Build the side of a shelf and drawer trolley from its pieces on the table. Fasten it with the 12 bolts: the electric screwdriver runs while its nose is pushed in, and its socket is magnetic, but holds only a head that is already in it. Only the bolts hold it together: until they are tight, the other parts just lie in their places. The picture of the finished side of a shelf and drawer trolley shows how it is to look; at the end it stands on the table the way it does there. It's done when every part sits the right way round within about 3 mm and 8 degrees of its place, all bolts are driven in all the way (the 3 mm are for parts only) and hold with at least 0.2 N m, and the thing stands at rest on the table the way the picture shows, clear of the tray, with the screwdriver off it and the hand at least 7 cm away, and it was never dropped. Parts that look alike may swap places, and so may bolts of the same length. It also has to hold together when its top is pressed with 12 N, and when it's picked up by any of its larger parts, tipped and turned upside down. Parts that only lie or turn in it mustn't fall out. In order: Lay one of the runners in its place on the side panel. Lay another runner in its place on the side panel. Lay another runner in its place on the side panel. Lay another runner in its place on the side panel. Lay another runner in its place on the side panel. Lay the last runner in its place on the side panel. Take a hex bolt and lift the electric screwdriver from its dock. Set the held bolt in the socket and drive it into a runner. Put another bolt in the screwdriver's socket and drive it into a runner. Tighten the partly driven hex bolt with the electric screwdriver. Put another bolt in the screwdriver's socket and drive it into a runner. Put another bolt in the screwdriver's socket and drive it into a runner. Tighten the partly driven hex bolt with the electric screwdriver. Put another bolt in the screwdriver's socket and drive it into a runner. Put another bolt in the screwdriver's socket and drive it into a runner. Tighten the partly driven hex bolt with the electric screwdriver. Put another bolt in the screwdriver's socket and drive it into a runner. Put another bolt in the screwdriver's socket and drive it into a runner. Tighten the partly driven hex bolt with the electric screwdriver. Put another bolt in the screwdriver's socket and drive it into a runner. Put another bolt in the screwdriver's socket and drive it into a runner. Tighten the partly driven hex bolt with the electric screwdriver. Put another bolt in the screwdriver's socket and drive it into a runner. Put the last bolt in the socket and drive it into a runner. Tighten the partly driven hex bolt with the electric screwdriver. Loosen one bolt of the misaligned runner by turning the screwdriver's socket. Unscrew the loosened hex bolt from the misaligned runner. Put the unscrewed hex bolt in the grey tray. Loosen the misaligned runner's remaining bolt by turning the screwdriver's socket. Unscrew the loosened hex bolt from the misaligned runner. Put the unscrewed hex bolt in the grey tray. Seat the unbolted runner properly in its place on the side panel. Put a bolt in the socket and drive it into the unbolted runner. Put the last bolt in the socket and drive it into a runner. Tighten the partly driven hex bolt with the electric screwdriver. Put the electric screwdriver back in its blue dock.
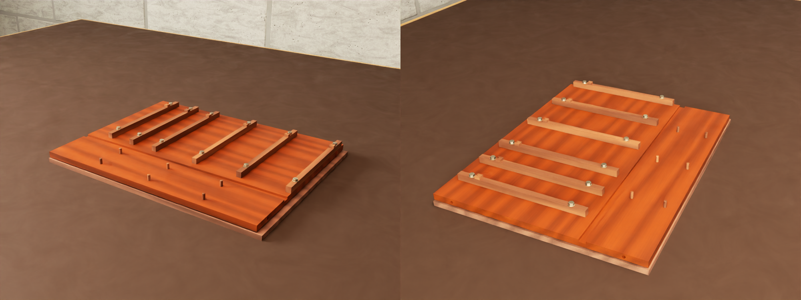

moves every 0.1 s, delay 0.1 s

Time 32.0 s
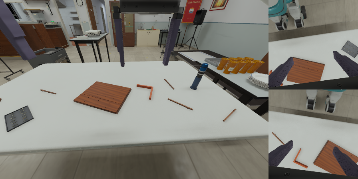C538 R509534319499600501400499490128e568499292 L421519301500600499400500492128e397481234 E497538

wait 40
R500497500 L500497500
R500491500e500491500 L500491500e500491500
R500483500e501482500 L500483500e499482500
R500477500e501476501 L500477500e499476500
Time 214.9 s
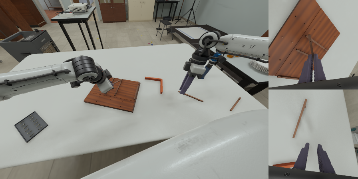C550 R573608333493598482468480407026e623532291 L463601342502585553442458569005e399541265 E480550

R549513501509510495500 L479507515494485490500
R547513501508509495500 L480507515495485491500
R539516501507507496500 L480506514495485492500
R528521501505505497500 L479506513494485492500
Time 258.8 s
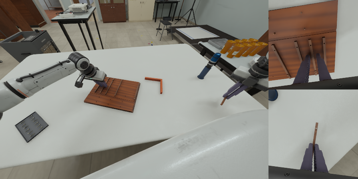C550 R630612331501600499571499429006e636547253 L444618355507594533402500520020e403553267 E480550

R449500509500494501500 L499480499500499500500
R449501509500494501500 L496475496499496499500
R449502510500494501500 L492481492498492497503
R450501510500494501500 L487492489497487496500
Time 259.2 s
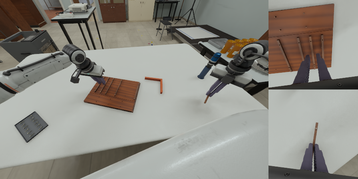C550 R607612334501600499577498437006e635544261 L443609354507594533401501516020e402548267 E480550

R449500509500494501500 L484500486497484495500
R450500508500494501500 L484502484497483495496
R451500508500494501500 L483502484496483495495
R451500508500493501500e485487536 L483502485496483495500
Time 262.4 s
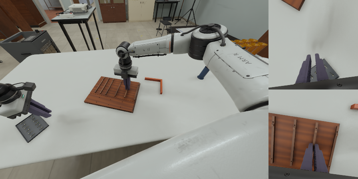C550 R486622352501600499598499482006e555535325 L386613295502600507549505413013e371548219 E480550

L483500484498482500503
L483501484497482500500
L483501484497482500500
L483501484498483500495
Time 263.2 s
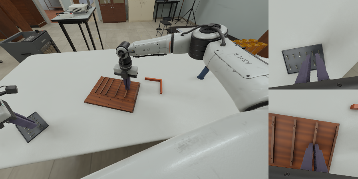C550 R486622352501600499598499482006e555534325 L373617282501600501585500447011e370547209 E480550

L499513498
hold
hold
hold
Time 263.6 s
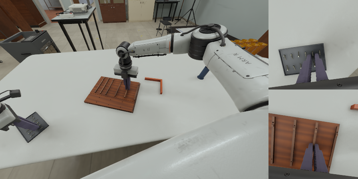C550 R486622352501600499598499482006e555535325 L373621282500600501586500449011e370549208 E480550

hold
L500500500
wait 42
R500501499 L500502500
R500502498 L500505501500502500500
R500502499 L499507501
R500502500 L499506500500501501488
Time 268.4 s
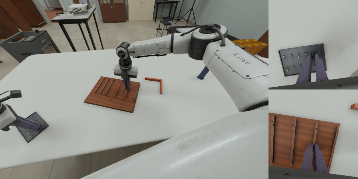C550 R486623351501600499598499482006e555535325 L373622282500600501585500447011e370549208 E480550

R500502500 L499504500
R500502500 L500501500
hold
R500501500499500500500
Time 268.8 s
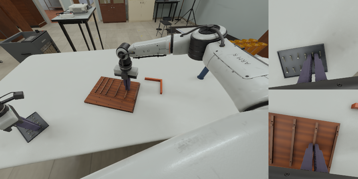C550 R486623351501600499598499482006e555535325 L372624282500600501584501446002e370550209 E480550

R500501500
hold
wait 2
L500500500
L500498500
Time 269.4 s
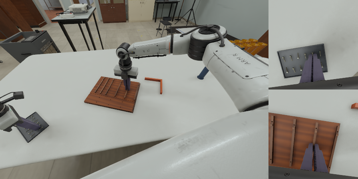C550 R486623351501600499598499482006e555535325 L372624282500600501585501447001e370550209 E480550

L500495500
L500492500
L500494500
hold
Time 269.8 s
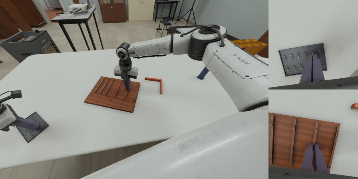C550 R486623351501600499598499482006e555535325 L372622282499600501585501447001e370549208 E480550

hold
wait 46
R500501500500500500514
hold
R500501500
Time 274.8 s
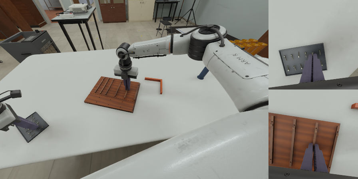C550 R486623351501600499598499482006e555535325 L372621282500600501585501447001e370549208 E480550

hold
hold
hold
R500495500
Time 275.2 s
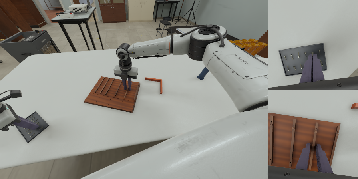C550 R486624351501600499598499482020e555535325 L372621282500600501585501447001e370549208 E480550

R500487500
R503478501500499500504
R508470502500497499500
R519472505499493498505
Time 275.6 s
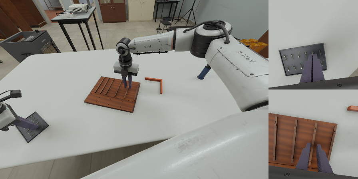C550 R487617352501600499599499483020e556533325 L372621282500600501585501447001e370549208 E480550

R534480508499487497500
R544487511499483495503
R547488512499482495500
R547487512499483495504
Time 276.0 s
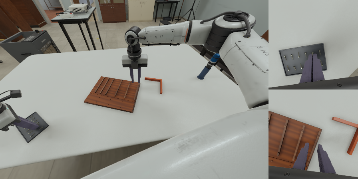C550 R502608356507600499600493504028e566528324 L372621282500600501585501447001e370549208 E480550

R547486512498483494500
R546487512498482494503
R545487512498482495500
R546487511497483495504
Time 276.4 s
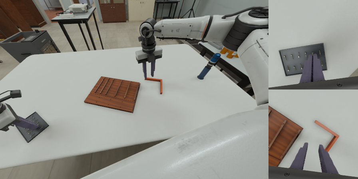C550 R523602361515599500594486531035e578525322 L372621282500600501585501447001e370549208 E480550

R547486511497483494500
R547487511497483494503
R548487512497483494500
R549486512496483494504
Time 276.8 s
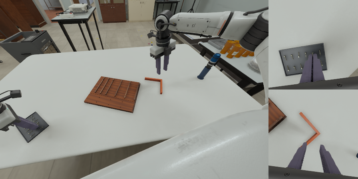C550 R543596366522597501581481555042e588524318 L372621282500600501585501447001e370549208 E480550

R548486512496483494500e515494491
R547486512495483495503
R547487512495483495500
R547488511495483494504
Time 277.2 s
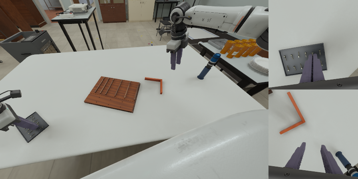C550 R565590372530595501562480575049e595522314 L372621282500600501585501447001e370549208 E480550

R545486511495483494500
R545485511494483494503
R547486512494483494500
R547487512494483494503
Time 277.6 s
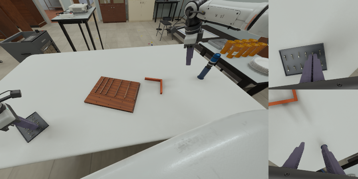C550 R585584377537593502539482590056e600522311 L372621282500600501585501447001e370549208 E480550

R546487512493484494500
R546487512493484494504
R546487512493484494500
R545488512493485495503e497495500
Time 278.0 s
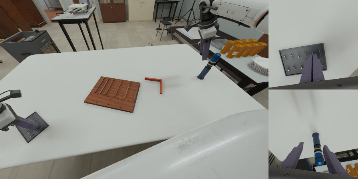C550 R606578382545590503514490599063e602521310 L372621282500600501585501447001e370549208 E480550

R543491511493486495500
R536499508495489495500
R526511505497493497500
R518519502499496498500
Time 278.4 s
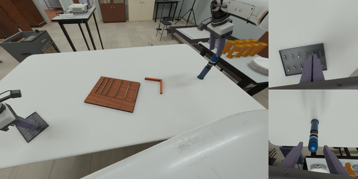C550 R624576386550587503495499600066e601521311 L372621282500600501585501447001e370549208 E480550

R513523502
R510523501
R508519501
R505512500
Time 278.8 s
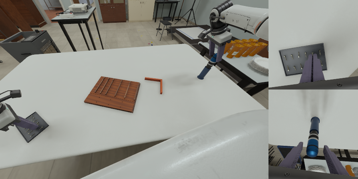C550 R630586386551586504493500600066e602525311 L372621282500600501585501447001e370549208 E480550

hold
hold
R500500500
hold
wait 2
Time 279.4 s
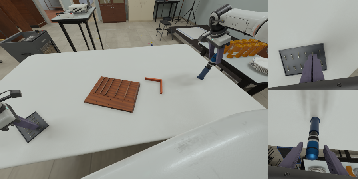C550 R631588386551586504493500600066e603526310 L372621282500600501585501447001e370549208 E480550

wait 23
R501502500
R503506500
R504510500
R505513500
R505513500
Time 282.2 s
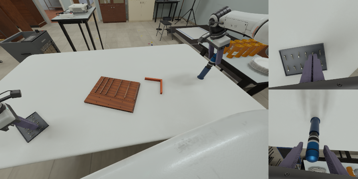C550 R632591386551586504493500600066e603527310 L372621282500600501585501447001e370549208 E480550

R505511500
R503507500
hold
R500501500
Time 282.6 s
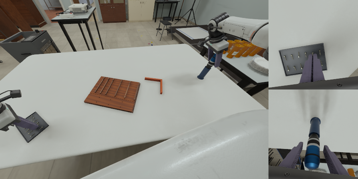C550 R634596386551586504493500600066e604529310 L372621282500600501585501447001e370549208 E480550

R500500500500500500460
R500500500499500500460
R500500500500500500460
hold
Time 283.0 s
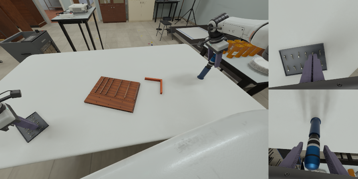C550 R634596386551586503493500600066e603529311 L372621282500600501585501447001e370549208 E480550

hold
R500500500500500500460
R499500501500500500490
R499500501500500500490
R500500501500500500490
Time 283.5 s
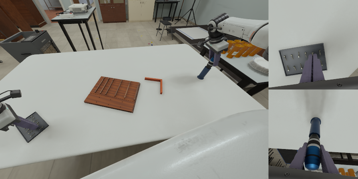C550 R634596386551586503493500600037e604529311 L372621282500600501585501447001e370549208 E480550

R500498501
R500496500
R500493500
R500491500
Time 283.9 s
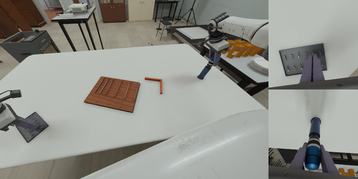C550 R634595386551586503493500600037e603529311 L372621282500600501585501447001e370549208 E480550

R500492500
hold
hold
hold
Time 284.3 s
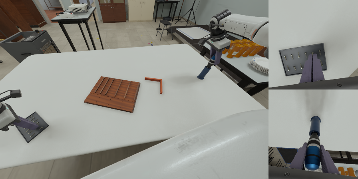C550 R634593386551586503493500600037e603528310 L372621282500600501585501447001e370549208 E480550

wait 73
L500499500
R499492500 L500493500
R499483500 L501485500500500499500e499492500
R500471499 L507477501502501497500
R500461499 L515472505504502494500
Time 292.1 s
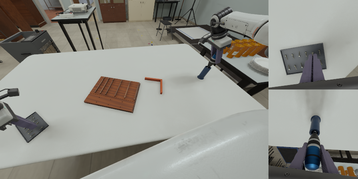C550 R634590386551586503493500600037e603527310 L373618282500600501585501447001e370547208 E480550

R500456499 L525479510507503490500
R499456499500500500500 L533491514509504487500
R488464498500495500500 L536498515510505486500
R474475496500489500500 L537498514511505486500
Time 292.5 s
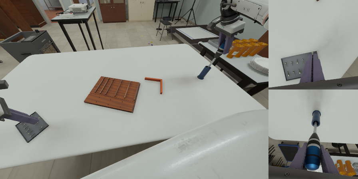C550 R634572386550586504493500600037e601521310 L383610286514598511582495443001e369546205 E480550

R465486494500485499500 L536497514512504486500
R459494492500483500500e518496483 L535497514512504486500
R455499491499481501500 L535496514512504486500
R454499491499481501500 L537496514512504486500
